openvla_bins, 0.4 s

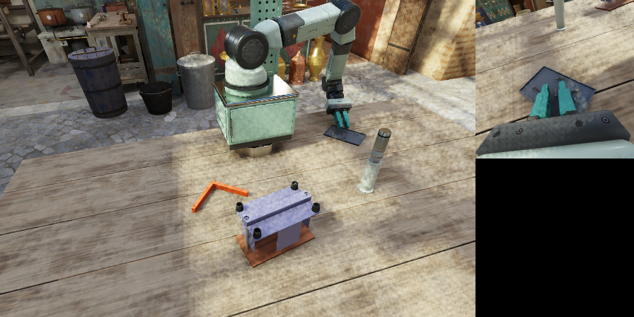R 443 -137 1130, 8 92 -39, -100 7 -5, 19. Camera 618, -3 -80 -60

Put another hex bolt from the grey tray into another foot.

129 134 130 128 124 125 28
